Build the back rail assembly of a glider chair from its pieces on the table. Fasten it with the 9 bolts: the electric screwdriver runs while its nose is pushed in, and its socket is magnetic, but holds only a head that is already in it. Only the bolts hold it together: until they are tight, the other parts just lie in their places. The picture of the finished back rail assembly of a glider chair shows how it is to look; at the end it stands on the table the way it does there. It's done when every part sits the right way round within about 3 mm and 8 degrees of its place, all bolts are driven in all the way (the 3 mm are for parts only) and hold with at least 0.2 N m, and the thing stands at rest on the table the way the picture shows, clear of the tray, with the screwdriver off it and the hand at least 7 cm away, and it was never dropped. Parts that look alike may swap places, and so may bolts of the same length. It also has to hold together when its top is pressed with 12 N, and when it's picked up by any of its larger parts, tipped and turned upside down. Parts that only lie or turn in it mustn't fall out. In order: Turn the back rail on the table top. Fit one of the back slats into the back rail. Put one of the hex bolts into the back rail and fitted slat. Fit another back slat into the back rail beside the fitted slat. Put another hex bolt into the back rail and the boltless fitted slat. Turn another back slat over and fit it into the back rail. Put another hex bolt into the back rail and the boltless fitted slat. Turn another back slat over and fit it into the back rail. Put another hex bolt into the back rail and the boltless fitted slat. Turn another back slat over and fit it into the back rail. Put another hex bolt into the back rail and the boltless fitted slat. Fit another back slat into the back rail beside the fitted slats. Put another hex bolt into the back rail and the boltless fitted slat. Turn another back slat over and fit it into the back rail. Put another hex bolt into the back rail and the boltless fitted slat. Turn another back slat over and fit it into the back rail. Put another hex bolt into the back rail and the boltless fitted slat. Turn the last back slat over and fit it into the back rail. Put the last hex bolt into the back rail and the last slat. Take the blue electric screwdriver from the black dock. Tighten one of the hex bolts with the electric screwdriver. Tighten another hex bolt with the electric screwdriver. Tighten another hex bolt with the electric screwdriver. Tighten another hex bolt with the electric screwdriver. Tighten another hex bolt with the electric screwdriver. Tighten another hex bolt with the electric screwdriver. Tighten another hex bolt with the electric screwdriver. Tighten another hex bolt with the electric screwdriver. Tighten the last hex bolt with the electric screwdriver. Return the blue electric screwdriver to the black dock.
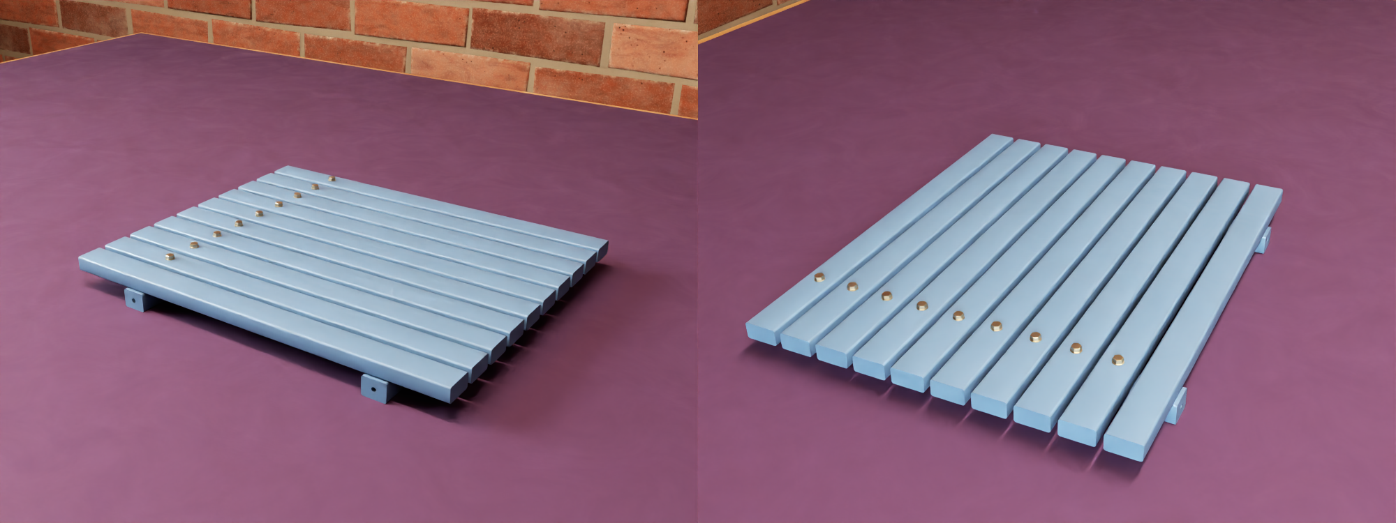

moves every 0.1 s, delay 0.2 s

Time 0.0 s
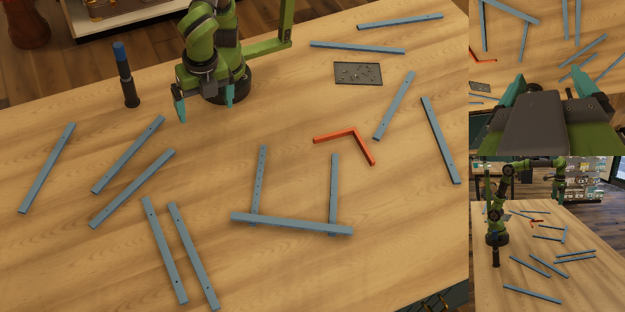C555 R480702424500600500408500462094e486661500

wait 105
R502502499500499500460
R505507497500497500460
R511515494500494500460
R518523491500491500460
R523530488500488500473
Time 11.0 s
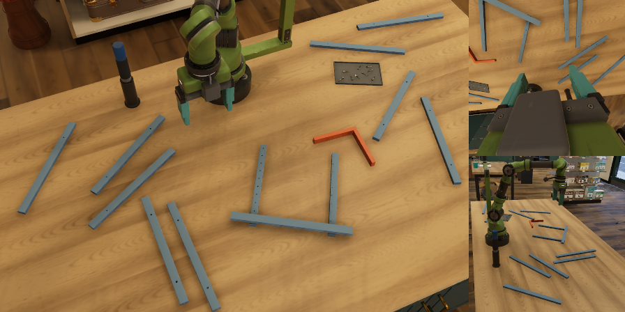C555 R483705423500600500410500457071e487661499

R527536486500485500500
R529539485500483500500
R529540484500483500500
R529540485499484500500
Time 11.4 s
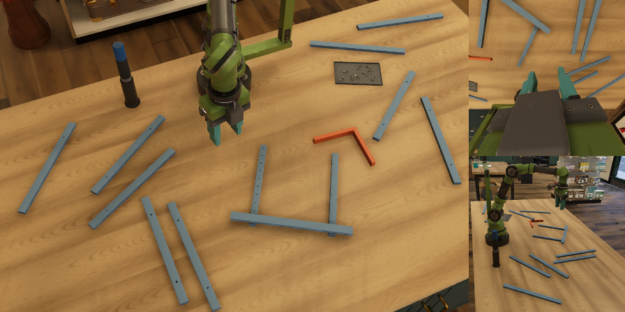C555 R495721417500600501421500439044e489663494

R530540486499484499500
R531540486500483499500
R530540486500483500500
R530539486499484500500
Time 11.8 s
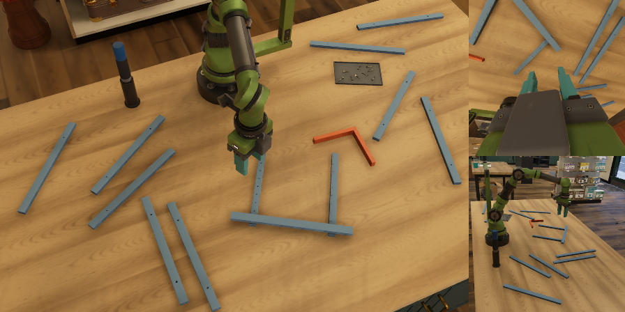C555 R508739410500600501439501420044e492668485

R529539486499484500500
R529539486500483500500
R528538484500484500500
R528536485499485500500
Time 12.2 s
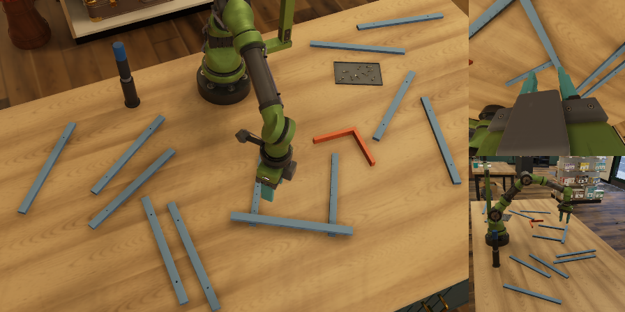C555 R521757404500600501462500408044e497676474

R525532487499486499500
R520525489500489499500
R513517493500493500500
R508509497499496500500
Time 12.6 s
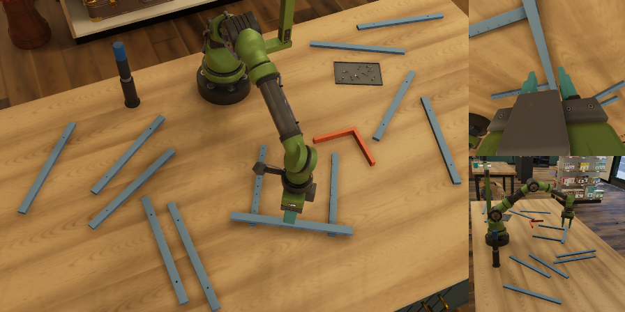C555 R532771398500600501482501402044e502687464

hold
hold
R499500500
hold
hold
